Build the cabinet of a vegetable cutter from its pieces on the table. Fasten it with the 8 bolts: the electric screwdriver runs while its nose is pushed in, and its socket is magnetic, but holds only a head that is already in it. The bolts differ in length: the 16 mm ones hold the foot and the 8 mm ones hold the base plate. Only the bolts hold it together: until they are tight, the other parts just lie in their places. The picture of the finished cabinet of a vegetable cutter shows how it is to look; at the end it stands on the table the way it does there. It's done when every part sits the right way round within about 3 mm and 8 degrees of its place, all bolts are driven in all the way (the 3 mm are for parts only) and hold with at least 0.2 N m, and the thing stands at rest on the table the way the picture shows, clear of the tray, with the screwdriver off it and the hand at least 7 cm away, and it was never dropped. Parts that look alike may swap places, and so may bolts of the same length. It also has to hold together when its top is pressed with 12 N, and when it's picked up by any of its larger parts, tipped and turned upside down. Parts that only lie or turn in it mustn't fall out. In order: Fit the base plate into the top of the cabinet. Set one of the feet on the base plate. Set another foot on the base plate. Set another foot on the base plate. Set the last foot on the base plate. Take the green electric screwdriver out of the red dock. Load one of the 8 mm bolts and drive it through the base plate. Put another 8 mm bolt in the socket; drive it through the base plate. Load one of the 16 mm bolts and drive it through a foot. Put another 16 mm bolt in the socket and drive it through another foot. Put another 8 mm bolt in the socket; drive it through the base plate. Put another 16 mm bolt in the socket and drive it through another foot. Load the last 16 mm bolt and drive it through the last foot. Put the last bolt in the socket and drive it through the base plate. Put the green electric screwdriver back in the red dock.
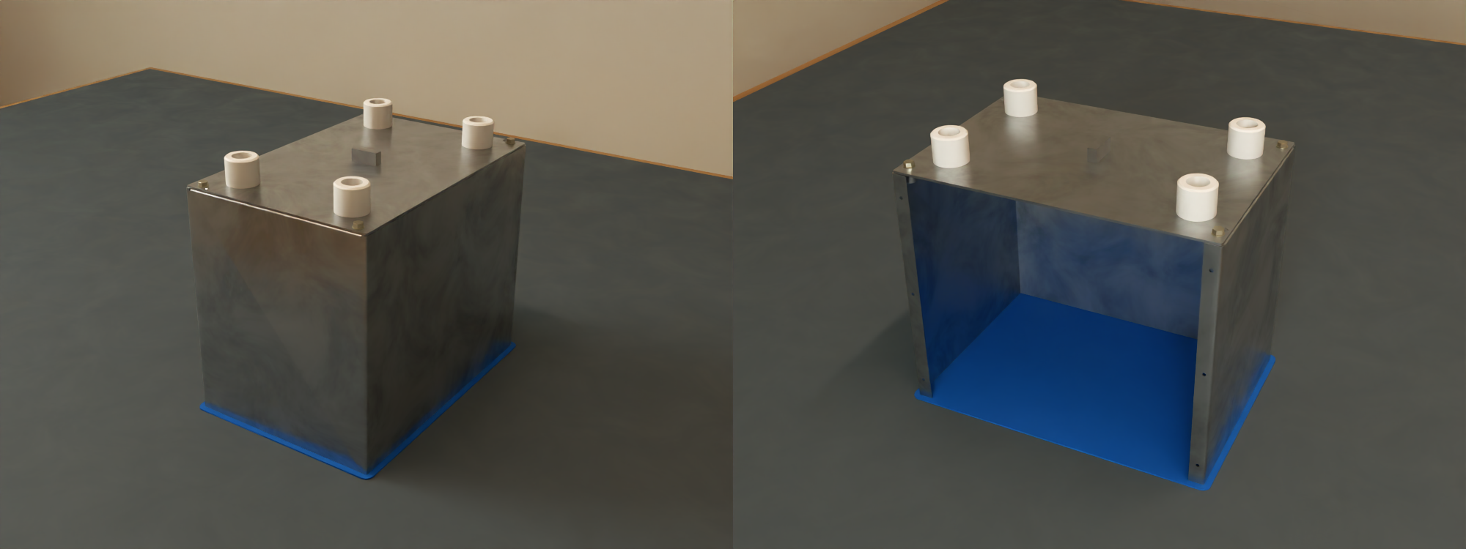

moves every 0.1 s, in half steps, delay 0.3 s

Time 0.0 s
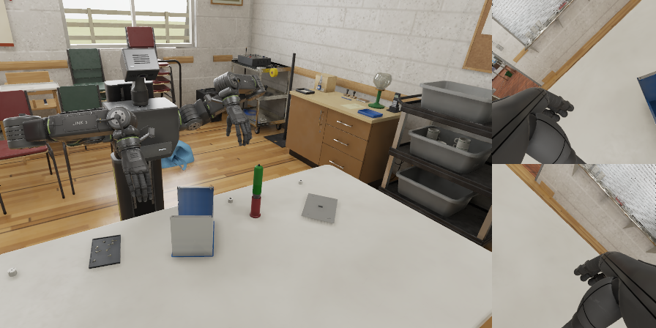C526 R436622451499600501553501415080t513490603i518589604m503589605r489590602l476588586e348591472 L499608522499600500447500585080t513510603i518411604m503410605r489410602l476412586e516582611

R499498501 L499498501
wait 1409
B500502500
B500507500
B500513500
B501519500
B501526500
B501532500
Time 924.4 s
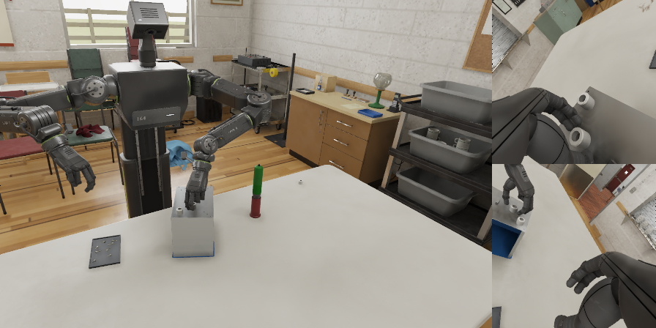C526 R395619447499600501592501461036t512515604i520564606m505564605r492534555l482533550e311587495 L466653481498600500525501597033t512484604i520438605m505438605r492466555l482467550e522587557

L501496499496586501500
L499498501497588503500
L500496503497588503500
L499496504496588501500
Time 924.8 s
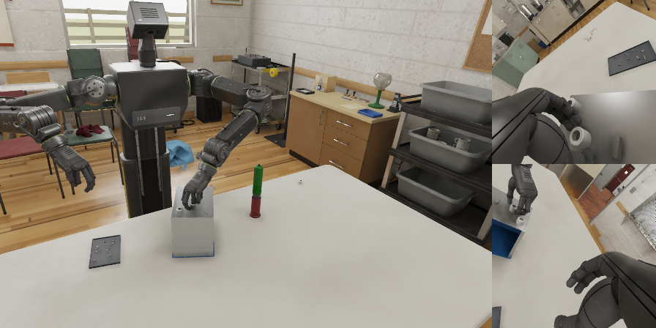C526 R394619447499600501592501461036t512515604i520564606m505564605r492534555l482533550e311587495 L467653481499600500568501574033t512484604i520438605m505438605r492466555l482467550e522582556

L497496503496580501500e463528464
L497498503497566500500
L500498503499546501500
R499500504
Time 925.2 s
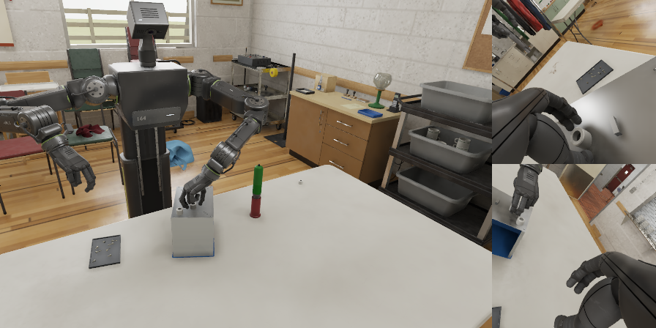C526 R395619447499600500592501461036t512515604i520564606m505564605r492534555l482533550e311587495 L467653481498600499594502533033t512484604i520438605m505438605r492466555l482467550e519591553

hold
hold
hold
hold
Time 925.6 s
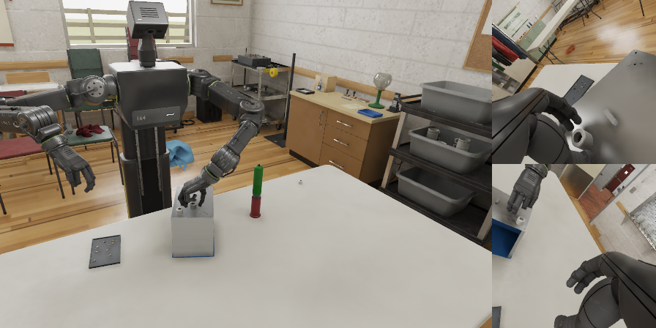C526 R394620447499600501592501461036t512515604i520564606m505564605r492534555l482533550e311587495 L467653481497600499600503508033t512484604i520438605m505438605r492466555l482467550e514593549

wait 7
L500500503500500497500
hold
L500500503501500496500
L500500503501500496500
L501502501501500496500
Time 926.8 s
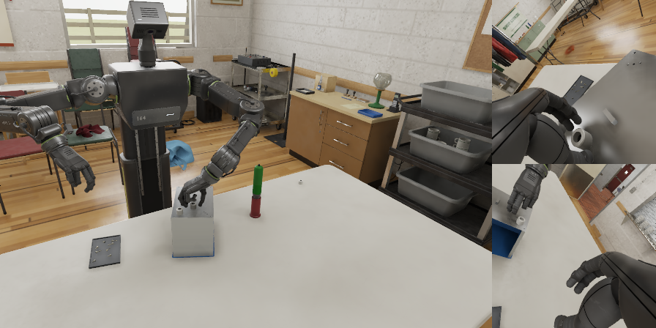C526 R394620447499600501592501461036t512515604i520564606m505564605r492534555l482533550e311586495 L467653481497600499600503508033t512484604i520438605m505438605r492466555l482467550e514593549

hold
L500500503500500497500
hold
Lt500496500i500505500m500504500
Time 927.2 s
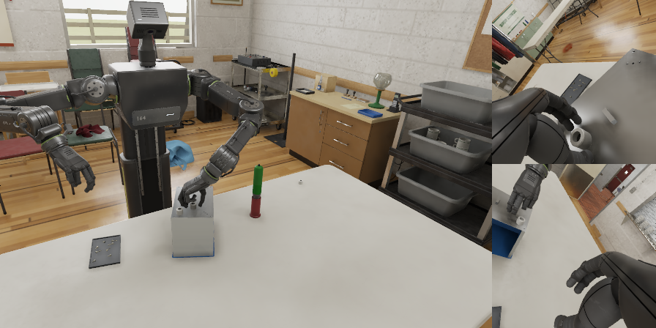C526 R394620447499600501592501461036t512515604i520564606m505564605r492534555l482533550e311586495 L467653481499600500600501508033t512484604i520438605m505438605r492466555l482467550e513592548

Lt500491500i500511500m500510500
Lt500489500m500511500
Lt500498500i500501500m500501500
Lt501493499i499503499m500502499r500500498l500499499
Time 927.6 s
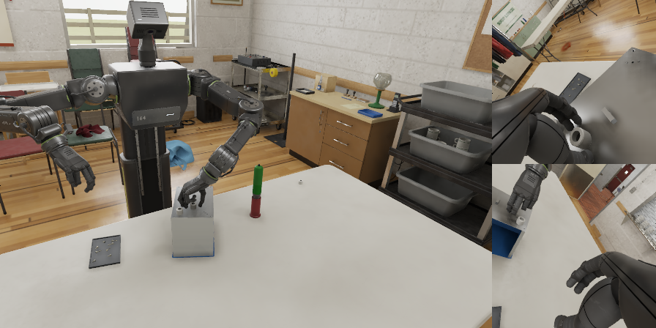C526 R394620447499600501592501461036t512515604i520564606m505564605r492534555l482533550e311586495 L467653481501600500600499508031t512483604i520439605m505439605r492466555l482467550e513592548

Lt502488497i499506498m500504498l501500498
Lt502487496i499507498m500506498r500500497
Lt501487496i499508498m500507498l501500498
Lr500500498l501500498
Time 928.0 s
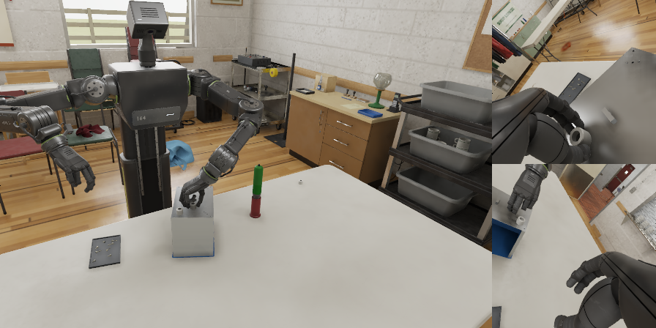C526 R394620447499600501592501461036t512515604i520564606m505564605r492534555l482533550e311586495 L467653481501600500600499508018t512476604i520446605m505445605r492466555l482467550e513592548

Lr500500498
Lr500500498l500500498
Lr500500498l500500498
Lr500500498
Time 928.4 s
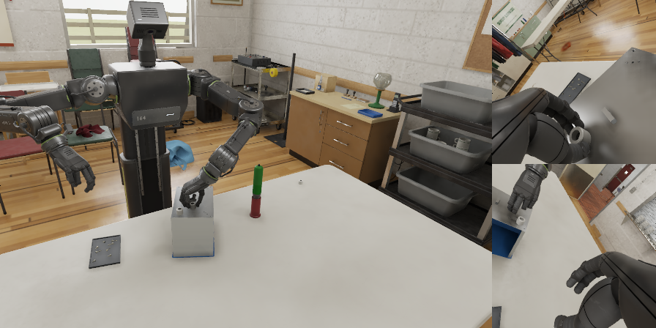C526 R394620447499600501592501461036t512515604i520564606m505564605r492534555l482533550e311586495 L467653481501600500600499508015t513474604i520447605m505446605r492466552l483467547e513592548

Lr500500498l500500498
Lr500499498
Ll500499499
hold
Lr500499499
Ll500499499
hold
Lr499499499
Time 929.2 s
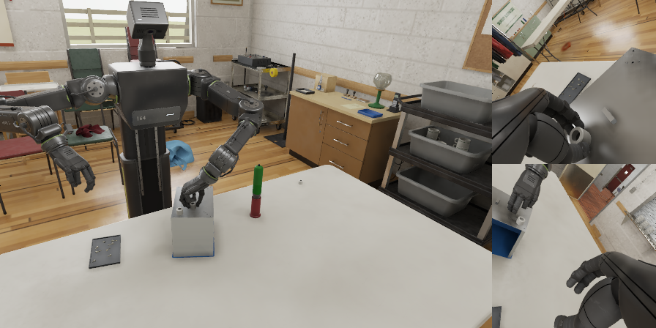C526 R394620447499600501592501461036t512515604i520564606m505564605r492534555l482533550e311586495 L467653481501600500600499508015t513474604i520447605m505447605r492465548l482466543e513592548

Ll500499500
Lt500487496
L503496503
L501494501
L501488501500498500500
L500482503500494500500
L500474503500484500500
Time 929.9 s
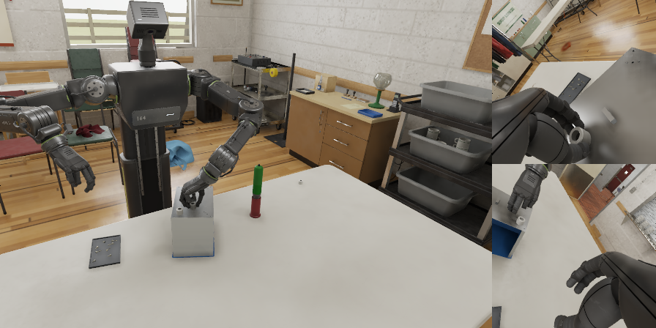C526 R394620447499600501592501461036t512515604i520564606m505564605r492534555l482533550e311586495 L467653481501600500600499508015t512474604i520447605m505446605r491464547l482465543e513592548

L500468503499474501500t502488496m500507497
L503464503499464501500
L503462503499456501500e527466524
L503462503500452500500t501487496
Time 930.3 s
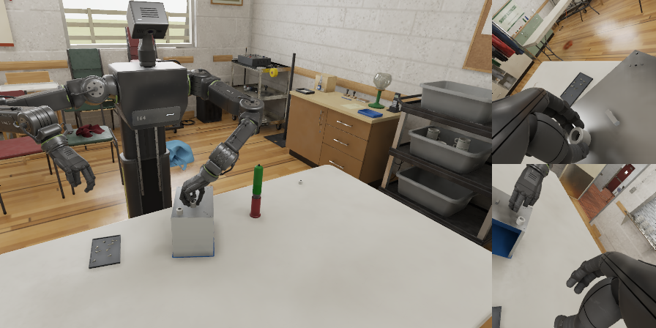C526 R394620447499600501592501461036t512515604i520564606m505564605r492534555l482533550e311586495 L467651481501600500599499511014t512474604i520447605m505446605r491464547l482465543e514591548

L503464503500450500500
L504468501501448501500
L506474500500448503500
L507476499499448501500e511456514
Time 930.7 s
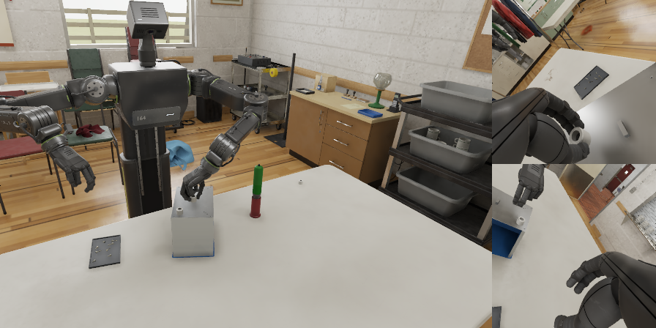C526 R394620447499600501592501461036t512515604i520564606m505564605r492534555l482533550e311586495 L467646480501600500595499530015t512475604i520447605m506447605r491464547l482465543e518586552

Re503506497 L507478499500450500500
L506480500500450500500e503446506
L507486501500450500500
L507484499500448500500
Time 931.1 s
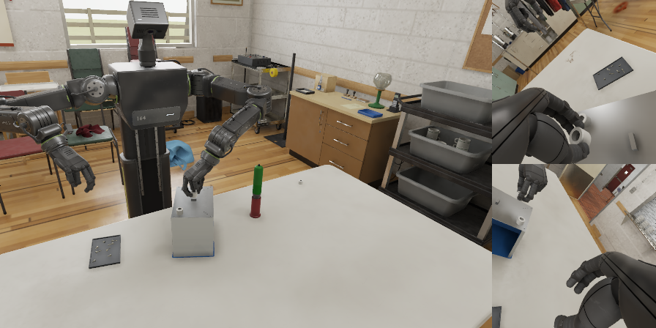C526 R394620447499600501592501461036t512515604i520564606m505564605r492534555l482533550e311586495 L468640480500600500580500559015t512475604i520447605m506447605r491464547l482465543e522579556

L508488497500448500500
L508492497499448501500
L510494496499448501500t502487496
L511496497500448500500
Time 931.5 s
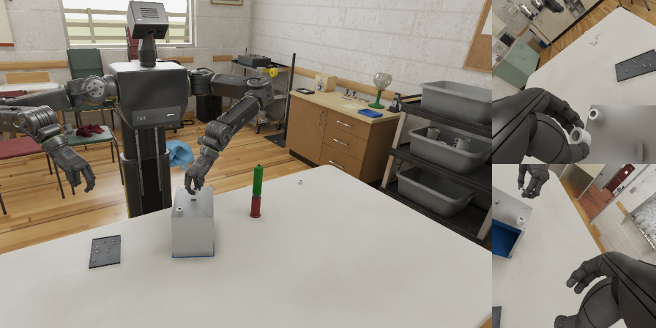C526 R394620447499600501592501461036t512515604i520564606m505564605r492534555l482533550e311587495 L469638479500600501560499580015t512475604i520447605m506447605r491464547l482465543e522571557

L510496496500448500500
L510500496500448500500
L508502497500448500500e491506486
L508504497500448500500t501487496
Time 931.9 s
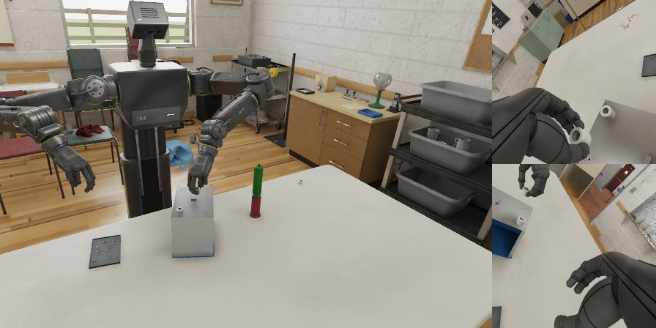C526 R394620447499600501592501461036t512515604i520564606m505564605r492534555l482533550e311587495 L471637478500600501534500594015t513475604i520447605m506447605r491464547l482465543e521567556

L510504498499448499500
L510506498499448499500
L511508497499448499500
L514516494500452500500e481512476
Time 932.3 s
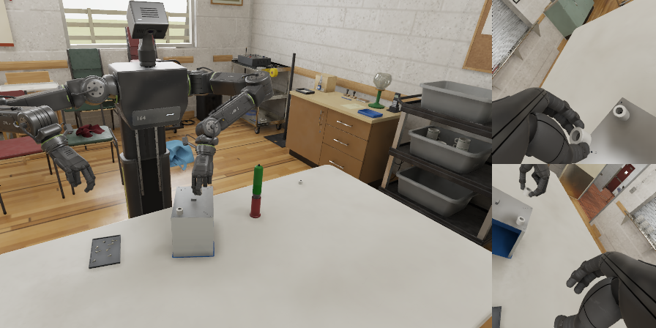C526 R394620447499600501592501461036t512515604i520564606m505564605r492534555l482533550e311586495 L472637477500600501505499600015t513475604i520447605m506447605r491464547l482465543e520568555

L517526491500456500500
L520540489500466500500
L521552487500476500500
L517554491499486499500
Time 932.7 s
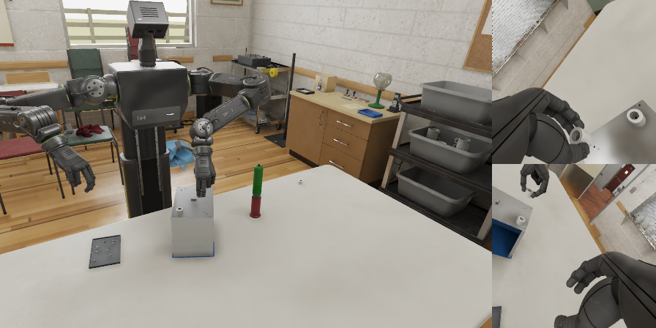C526 R394620447499600500592501461036t512515604i520564606m505564605r492534555l482533550e311586495 L474639476500600501476499597015t513475604i520447605m506447605r491464547l482465543e518570552

L511550497
L506534500
hold
hold
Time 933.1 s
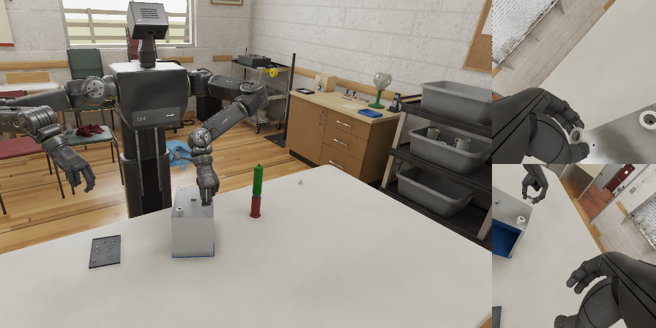C526 R394620447499600501592501461036t512515604i520564606m505564605r492534555l482533550e311587495 L477646474499600501460499592015t513475604i520447605m506447605r491464547l482465543e516575548

L501502504
hold
hold
L500498503
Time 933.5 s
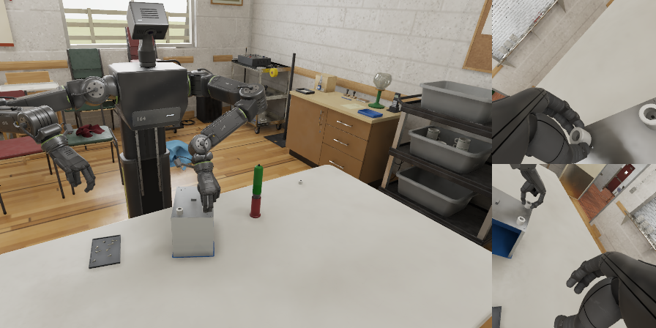C526 R394620447499600501592501461036t512515604i520564606m505564605r492534555l482533550e311587495 L478651473500600500459500591015t513475604i520447605m506447605r491464547l482465543e515578548

hold
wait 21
Li500507498
hold
hold
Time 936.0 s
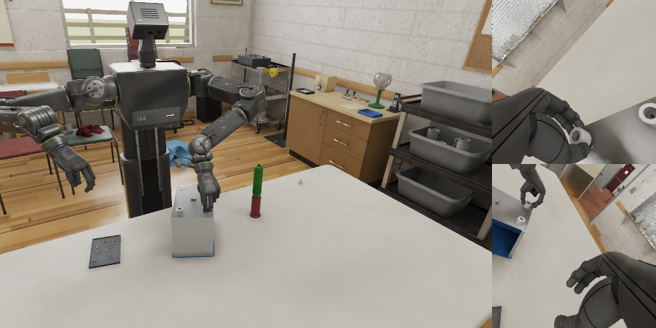C526 R394620447499600501592501461036t512515604i520564606m505564605r492534555l482533550e311587495 L478651473500600500459500591015t513475604i520447605m506447605r491464547l482465543e515578548

Li498506498
hold
hold
Li499506498
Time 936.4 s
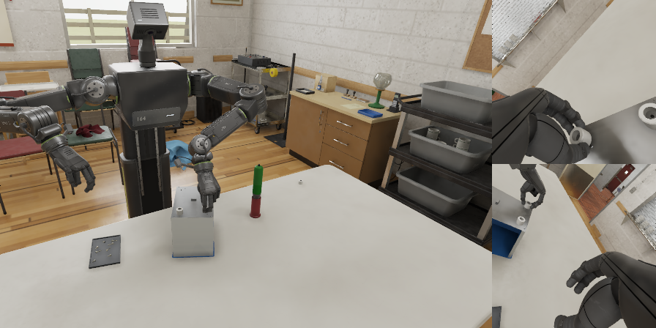C526 R394620447499600501592501461036t512515604i520564606m505564605r492534555l482533550e311587495 L478651473500600500459500591014t513475604i521448605m506447605r491464547l482465543e515578548

hold
hold
hold
hold
